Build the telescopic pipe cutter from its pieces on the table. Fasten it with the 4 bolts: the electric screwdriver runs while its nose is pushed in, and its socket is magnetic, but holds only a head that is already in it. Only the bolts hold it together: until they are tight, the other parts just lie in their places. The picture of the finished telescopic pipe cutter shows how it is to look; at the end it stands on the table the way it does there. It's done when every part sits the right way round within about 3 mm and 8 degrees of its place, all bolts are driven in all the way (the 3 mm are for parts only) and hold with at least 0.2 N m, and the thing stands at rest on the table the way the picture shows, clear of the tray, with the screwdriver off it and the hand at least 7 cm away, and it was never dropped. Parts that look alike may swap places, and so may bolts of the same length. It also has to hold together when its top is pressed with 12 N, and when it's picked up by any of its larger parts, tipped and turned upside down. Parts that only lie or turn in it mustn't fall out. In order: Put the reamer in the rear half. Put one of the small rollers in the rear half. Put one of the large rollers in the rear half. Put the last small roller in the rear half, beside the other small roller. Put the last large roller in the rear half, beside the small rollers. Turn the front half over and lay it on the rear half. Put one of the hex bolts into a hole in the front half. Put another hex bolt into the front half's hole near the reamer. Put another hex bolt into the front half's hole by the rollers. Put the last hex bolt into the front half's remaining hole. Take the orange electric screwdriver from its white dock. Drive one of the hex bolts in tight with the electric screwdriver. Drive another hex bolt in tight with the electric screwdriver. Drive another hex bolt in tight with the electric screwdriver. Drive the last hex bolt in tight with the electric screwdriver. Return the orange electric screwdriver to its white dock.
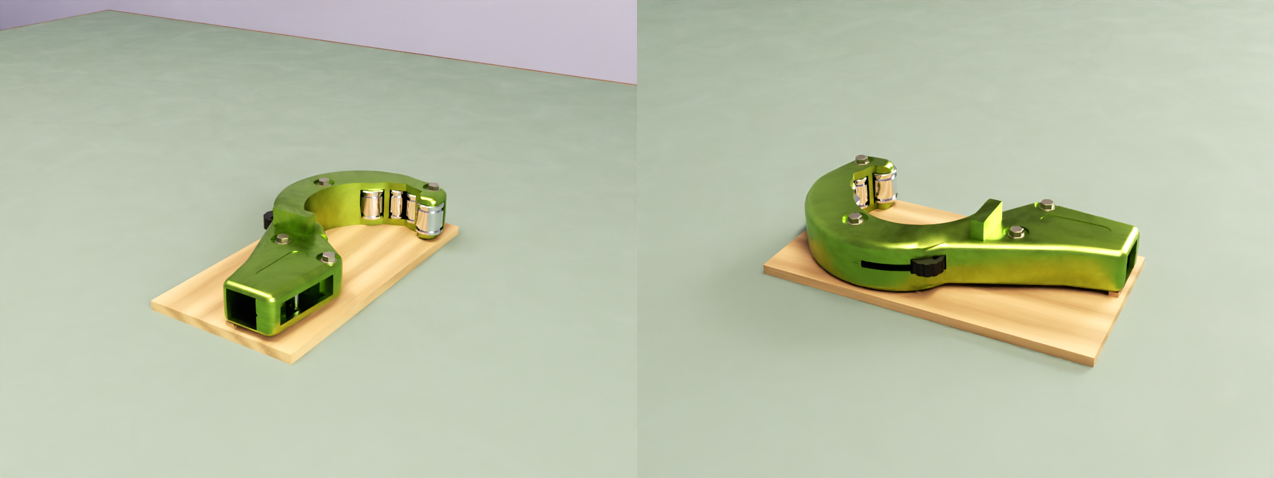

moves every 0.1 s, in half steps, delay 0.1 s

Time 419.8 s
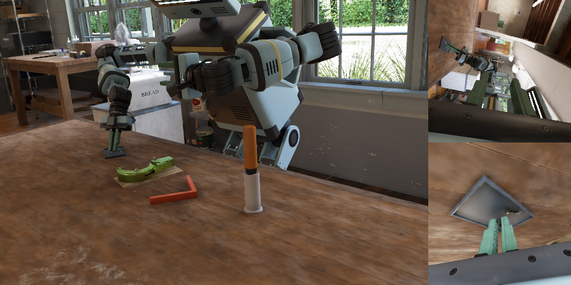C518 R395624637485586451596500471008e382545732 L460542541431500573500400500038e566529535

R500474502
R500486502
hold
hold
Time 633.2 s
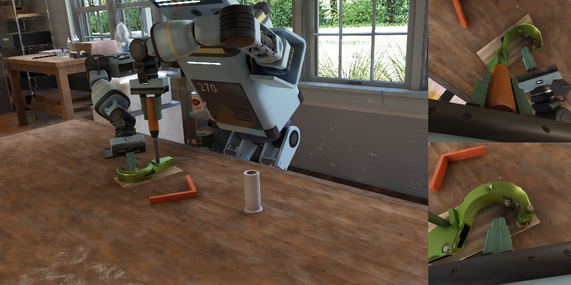C518 R425624573523564426405500470000e383552674 L446583580500600499404500528032e513515546

hold
hold
hold
hold
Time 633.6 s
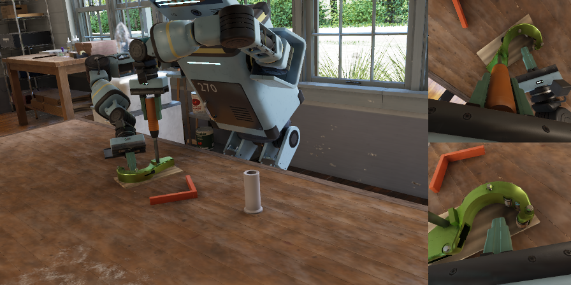C518 R425624573523564426405500470000e383552674 L446583580500600499404501528032e513515546

L500516498
hold
L500516498
hold
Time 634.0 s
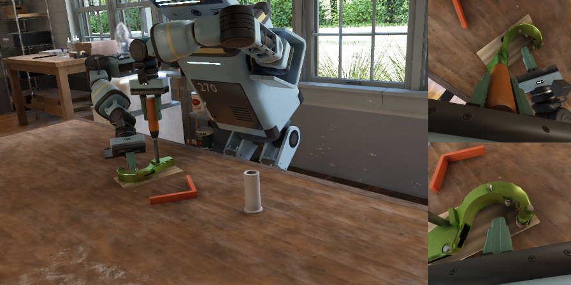C518 R425624573523564426405500470000e383552674 L446583580500600499404500528032e513515546

L500518498
hold
hold
L498518498
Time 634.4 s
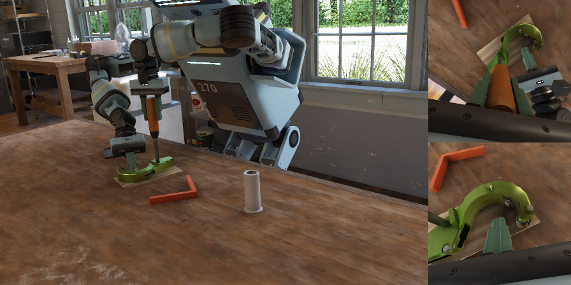C518 R425624573523564426405500470000e383552674 L446583580500600499404500528032e513515546

hold
hold
hold
hold
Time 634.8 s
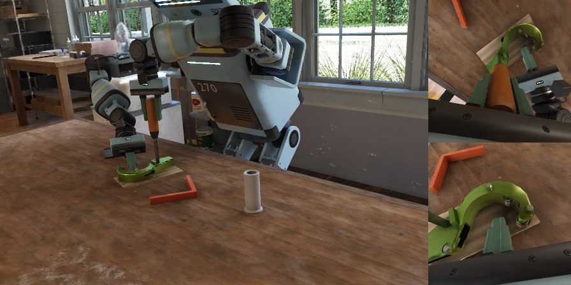C518 R425624573523564426405500470000e383552674 L446583580500600499404501528032e513515546

hold
hold
hold
hold
